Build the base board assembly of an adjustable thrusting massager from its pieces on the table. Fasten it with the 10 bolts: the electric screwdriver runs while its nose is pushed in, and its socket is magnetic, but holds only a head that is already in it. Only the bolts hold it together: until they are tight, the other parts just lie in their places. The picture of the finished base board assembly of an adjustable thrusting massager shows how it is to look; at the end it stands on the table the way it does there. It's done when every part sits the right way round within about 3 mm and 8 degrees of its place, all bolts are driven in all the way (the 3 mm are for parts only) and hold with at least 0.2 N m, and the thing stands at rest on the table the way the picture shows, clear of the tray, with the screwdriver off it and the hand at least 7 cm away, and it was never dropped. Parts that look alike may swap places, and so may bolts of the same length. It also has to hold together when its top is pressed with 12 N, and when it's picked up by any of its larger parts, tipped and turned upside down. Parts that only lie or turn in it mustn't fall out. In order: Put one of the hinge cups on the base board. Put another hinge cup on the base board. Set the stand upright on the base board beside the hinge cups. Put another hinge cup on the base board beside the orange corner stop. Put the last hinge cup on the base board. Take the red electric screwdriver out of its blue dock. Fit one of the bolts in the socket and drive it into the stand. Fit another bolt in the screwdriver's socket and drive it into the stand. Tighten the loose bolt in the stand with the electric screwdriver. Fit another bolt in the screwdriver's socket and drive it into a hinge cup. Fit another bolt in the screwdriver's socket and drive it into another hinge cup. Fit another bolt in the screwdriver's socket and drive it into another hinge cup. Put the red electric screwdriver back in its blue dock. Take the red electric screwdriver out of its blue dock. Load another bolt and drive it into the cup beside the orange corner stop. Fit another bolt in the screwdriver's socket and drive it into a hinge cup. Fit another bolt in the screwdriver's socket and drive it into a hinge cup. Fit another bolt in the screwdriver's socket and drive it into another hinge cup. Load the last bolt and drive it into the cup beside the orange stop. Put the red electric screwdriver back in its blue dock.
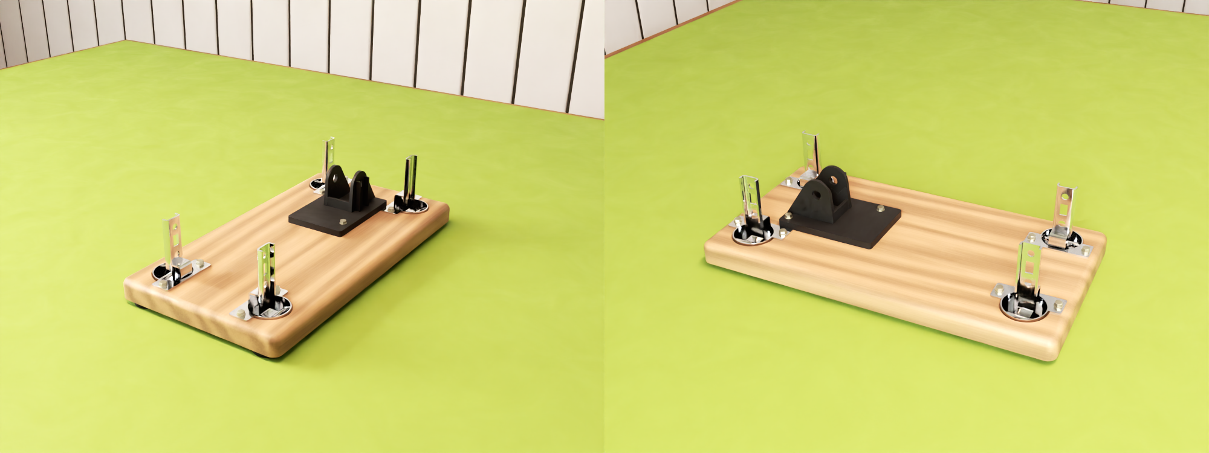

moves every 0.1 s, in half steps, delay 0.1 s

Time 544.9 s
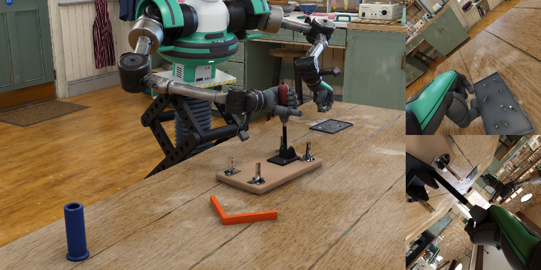C518 R577607635598500481519518597000t535563603i520537570m506535570r491530567l479529566e452584655 L615639735506600495438500422004t517467606i518439608m506457574r490460566l478461560e620574795

R462500494504500470500i502507487
R464502493505500472500
R466502492504500475500
R475502493504500482500i501507487
